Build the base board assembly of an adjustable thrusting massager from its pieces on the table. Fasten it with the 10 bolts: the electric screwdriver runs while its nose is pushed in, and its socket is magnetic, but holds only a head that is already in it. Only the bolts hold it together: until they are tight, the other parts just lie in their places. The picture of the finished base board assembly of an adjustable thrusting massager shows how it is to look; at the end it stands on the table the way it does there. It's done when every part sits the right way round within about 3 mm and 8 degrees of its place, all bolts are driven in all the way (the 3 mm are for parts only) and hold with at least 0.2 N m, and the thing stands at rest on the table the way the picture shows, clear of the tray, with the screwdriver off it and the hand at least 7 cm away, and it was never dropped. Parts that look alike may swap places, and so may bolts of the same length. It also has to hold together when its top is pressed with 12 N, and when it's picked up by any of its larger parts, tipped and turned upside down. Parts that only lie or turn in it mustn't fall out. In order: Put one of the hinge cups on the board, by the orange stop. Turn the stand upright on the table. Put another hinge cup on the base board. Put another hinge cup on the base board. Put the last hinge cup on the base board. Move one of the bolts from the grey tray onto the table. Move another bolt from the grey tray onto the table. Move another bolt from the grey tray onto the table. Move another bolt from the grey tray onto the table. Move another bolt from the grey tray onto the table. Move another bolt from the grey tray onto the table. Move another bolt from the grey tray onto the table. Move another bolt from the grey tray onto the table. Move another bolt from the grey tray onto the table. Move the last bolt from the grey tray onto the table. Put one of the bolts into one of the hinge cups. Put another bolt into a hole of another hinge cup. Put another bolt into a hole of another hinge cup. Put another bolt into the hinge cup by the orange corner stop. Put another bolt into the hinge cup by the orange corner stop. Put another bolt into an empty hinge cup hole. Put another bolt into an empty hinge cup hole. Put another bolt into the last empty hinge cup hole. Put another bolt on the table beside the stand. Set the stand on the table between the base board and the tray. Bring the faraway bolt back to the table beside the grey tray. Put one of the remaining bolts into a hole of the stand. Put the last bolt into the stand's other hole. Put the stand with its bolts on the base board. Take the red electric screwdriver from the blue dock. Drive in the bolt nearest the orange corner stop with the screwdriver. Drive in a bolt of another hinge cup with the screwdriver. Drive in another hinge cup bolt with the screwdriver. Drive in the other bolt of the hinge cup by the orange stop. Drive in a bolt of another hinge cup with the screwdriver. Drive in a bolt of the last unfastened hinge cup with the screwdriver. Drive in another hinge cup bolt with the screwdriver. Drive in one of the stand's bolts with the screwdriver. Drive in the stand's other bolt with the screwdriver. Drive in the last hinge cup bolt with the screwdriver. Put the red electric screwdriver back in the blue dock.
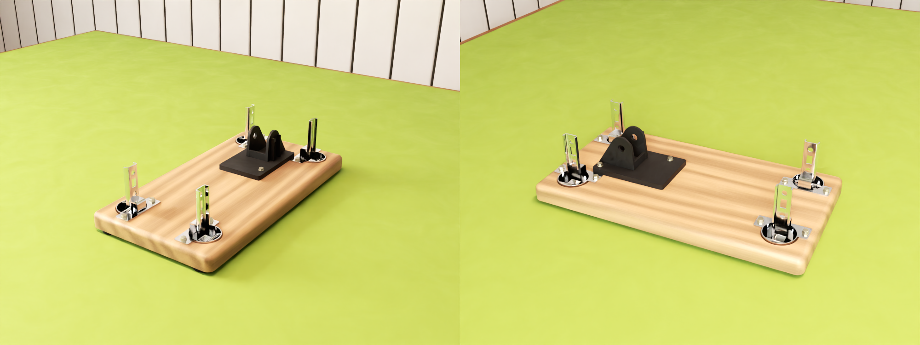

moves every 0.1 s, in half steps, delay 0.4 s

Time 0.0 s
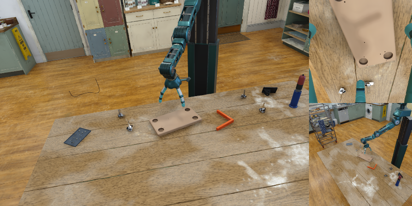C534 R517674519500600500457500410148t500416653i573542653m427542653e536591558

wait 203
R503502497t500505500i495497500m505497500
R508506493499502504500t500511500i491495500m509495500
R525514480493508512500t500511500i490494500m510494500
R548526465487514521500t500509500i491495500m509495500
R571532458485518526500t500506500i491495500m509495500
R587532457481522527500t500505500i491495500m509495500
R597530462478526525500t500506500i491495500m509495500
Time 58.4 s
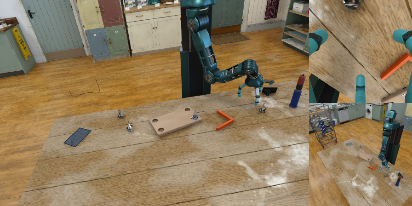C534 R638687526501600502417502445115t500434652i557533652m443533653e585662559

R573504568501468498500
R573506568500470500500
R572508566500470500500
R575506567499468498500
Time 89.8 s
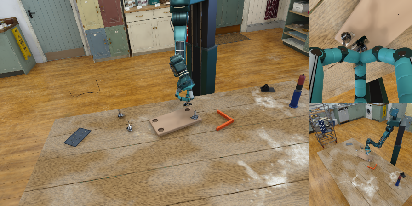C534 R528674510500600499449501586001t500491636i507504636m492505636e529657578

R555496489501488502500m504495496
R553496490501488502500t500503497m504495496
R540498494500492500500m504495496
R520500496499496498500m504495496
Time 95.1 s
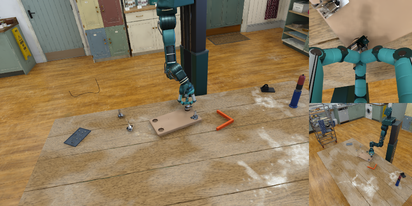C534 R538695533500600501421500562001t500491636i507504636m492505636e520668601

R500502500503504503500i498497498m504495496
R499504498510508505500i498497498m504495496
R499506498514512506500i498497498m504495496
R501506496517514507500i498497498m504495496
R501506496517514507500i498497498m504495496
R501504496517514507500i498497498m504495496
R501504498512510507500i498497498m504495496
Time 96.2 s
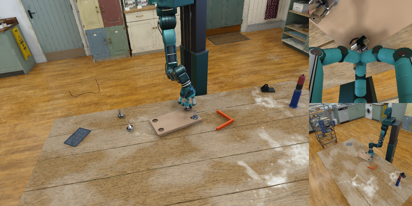C534 R538697532494598517431484570001t500491636i507504636m492505636e522667593

Ri498497498m504495497
R501500496i498497498m504495497
R501500498i498497498m504495496
R501500498498500499500i498497498m503495496
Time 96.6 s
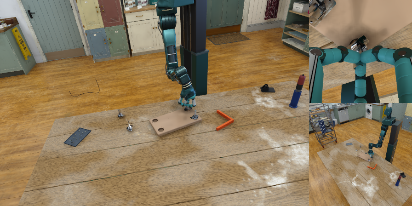C534 R538698532493598520432481571001t500491636i507504636m492505636e522666593

R501500502493500498500i498497498m503495497
R497502505491500497500i498497498m503495497
R497502505488500495500i498497498m503495497
R497502505486500494500i498497498m504495497
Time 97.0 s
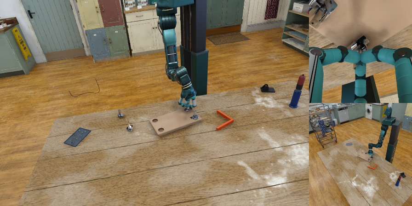C534 R538699531493598520433481571001t500491636i507504636m492505636e522666592

R498502507486500494500i498497498m503495497
R498502507488500495500i498497498m504495497
R496504507490500495500i498497498m503495497
R497506505493500496500i498497498m503495497
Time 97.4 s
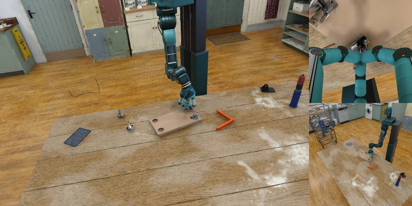C534 R538699532496599513432487572001t500491636i507504636m492505636e521667596

R499506502i498497498m503495496
R501506502i498497498m503495496
R501508502i498497498m503495497
R500506500i498497498m504495497
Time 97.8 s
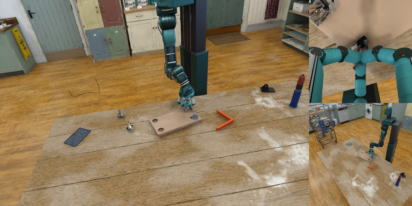C534 R538699533500600504432497573001t500491636i507504636m492505636e520669603

Ri498497498m504495497
R500502500i496497497
hold
hold
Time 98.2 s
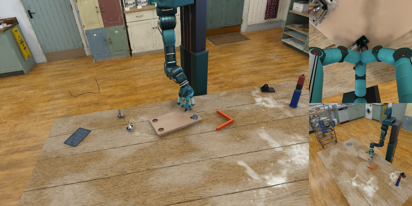C534 R538701533500600503432498573001t500491635i507504636m492505636e520669605

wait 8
Rt500503499m504498497
Rt500501500i498499499m502499499
Rt500499500i501500500m499500500
hold
Rt500498500i502501500m498501500
Rt500497500i503502500m497502500
Rt500495500i504502500m496502500
Ri506503500m496502500
Rt500497501m497502501
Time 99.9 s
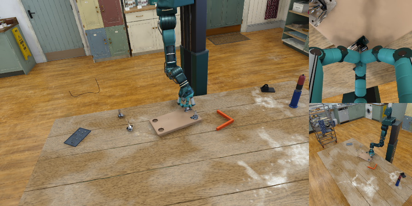C534 R538701533500600503432498573001t500490635i507504636m492505635e520669605

hold
Rt500499501
hold
hold
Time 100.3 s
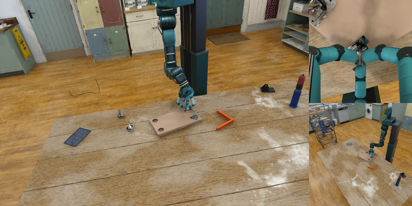C534 R538701533500600503432498573011t500486635i512507636m488507635e520669605

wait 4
R500498500t500497500i502501500m497502500
R500488500t500496500i503502500
R500478500m497502500
R500474500
R500474500
R500484500
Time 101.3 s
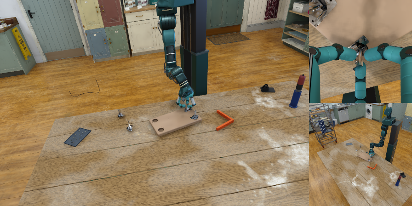C534 R538701533500600503432498573017t500483637i514508636m486508636e520669605

hold
hold
hold
hold
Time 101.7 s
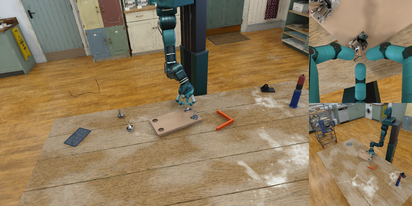C534 R538696533501600502432499573022t500481636i517510636m483510636e520669603

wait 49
R500498500
R498494501
R496490499
R484488496498498501500
R470488492
R452490487500496500500
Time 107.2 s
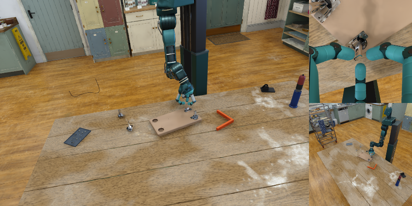C534 R538695533500600503432498573022t500481636i517510636m483510636e520669603

R436492482500494500500
R421494474500492500500
R410494471500492500500
R403496469500492500500
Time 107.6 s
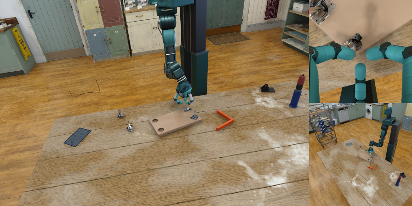C534 R533693532500600502431499572022t500481636i517510636m483510636e519668601

R398498468501492502500
R401498469499492502500
R405496470498490501500
R407496470500490500500
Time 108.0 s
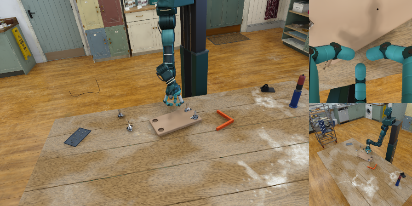C534 R515691527501600501427500568022t500481636i517510636m483510636e515667595

R405498470500492500500
R407500470499492502500
R407500468499492502500
R409502467498492501500
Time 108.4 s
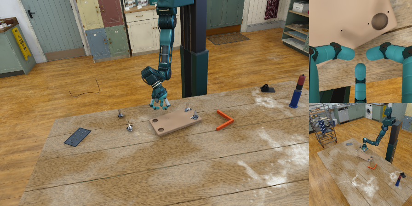C534 R494691520501600501422500563022t500481636i517510636m483510636e506663585

R409506469498492501500
R407508470499492502500
R405508470499492502500
R415506476498492501500
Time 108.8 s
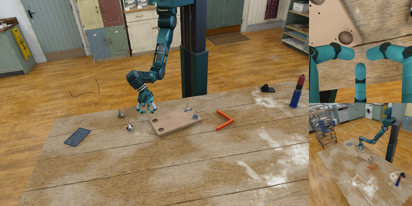C534 R473691513500600501418500558022t500481636i517510636m483510636e494656576

R429506480498494501500
R455510489
R479514494501498502500
R493514498
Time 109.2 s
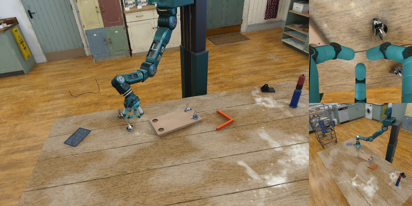C534 R453693506500600500415500553022t500481636i517510636m483510636e481644567

R500510500
hold
hold
hold
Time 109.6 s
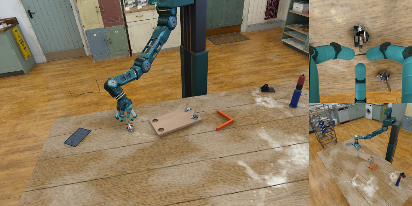C534 R444695504500600500414500550022t500481636i517510636m483510636e472633563

hold
hold
hold
hold
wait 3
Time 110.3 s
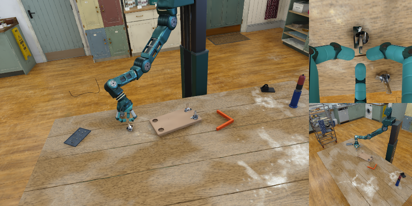C534 R444696504499600500414499550022t500481636i517510636m483510636e473633563

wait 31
R500502500
R500508500499500498500
R502514501
R501516502
R501518502
R500520500498500501500
R501524502
R501520502
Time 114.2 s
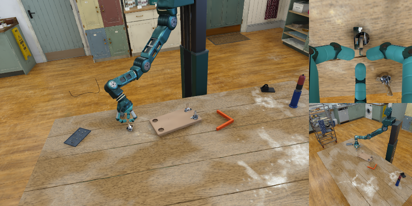C534 R444698504500600500414500550022t500481636i517510636m483510636e472633562

R500510500
hold
hold
hold
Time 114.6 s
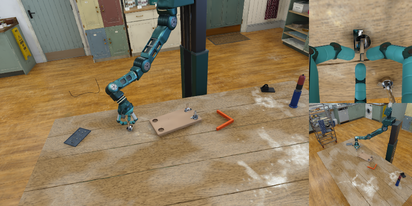C534 R445702504500600499414501550022t500481636i517510636m483510636e472633563

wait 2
Rt500502500i499499500m501499500
Rt500505500i496498500m504498500
Rt500505500
Rt500505500i496498500m504498500
Rt500504500i496498500m504498500
Rt500504500i496498500m504498500
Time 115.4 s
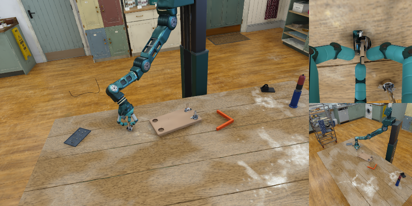C534 R445704504500600499414501550022t500481636i517510636m483510636e472632562

Rt500504500i496498500m504498500
Rt500504500i496498500m504497500
Rt500505500i496498500m504497500
Rt500499500i500500499m504497500
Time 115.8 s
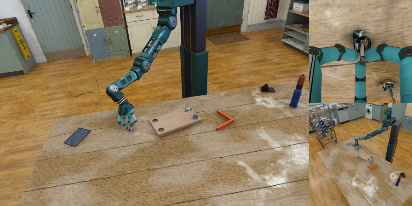C534 R445704504500600499414501550011t500487636i512507636m488507636e472632562

Rt500501498i498499498m502499498
R499502502t500503497i495497496m504498496
Rt500505497i494496496m505497495
R500500500m504498496
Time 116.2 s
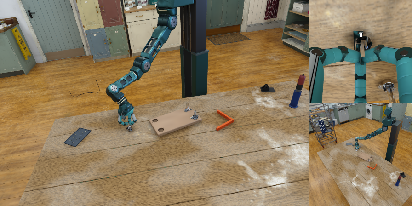C534 R445704504500600499414501550003t500491637i509505637m492505637e472632562

Rm504498497
hold
hold
hold
